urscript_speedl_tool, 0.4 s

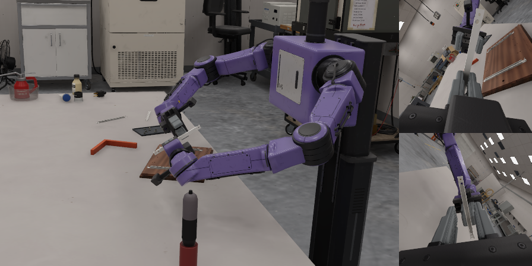R -40 493 1630, 26 0 -97, -48 -87 -13, 32. L -67 519 1558, -25 0 97, 48 87 12, 9. Base. Camera 667, 1 29 96, 100 -4 0

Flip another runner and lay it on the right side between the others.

speedl(in_tool([0.000, 0.000, 0.000, 0.00, 0.00, 0.00]), a=5) # right
rq_move(168) # right
speedl(in_tool([0.000, 0.000, 0.002, 0.00, 0.00, 0.00]), a=5) # left
rq_move(254) # left
set_base([0.000, 0.000, 0.000])
